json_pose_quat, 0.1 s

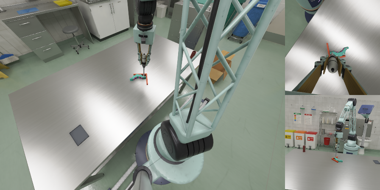R 580 -153 196, 4 -2 -100, 71 71 2, 34. Base. Head -30 56. Camera 42 174 666, 48 -28 -83, -50 -86 0
{"arm": {"position": [0.580, -0.153, 0.196], "rotation": [0.021, 0.382, 0.924, 0.000], "gripper": 0.034}, "base": [0.000, 0.000, 0.000], "head": [-0.527, 0.978]}

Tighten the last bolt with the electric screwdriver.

{"arm": {"position": [0.580, -0.153, 0.198], "rotation": [0.021, 0.383, 0.924, 0.000], "gripper": 0.000}}
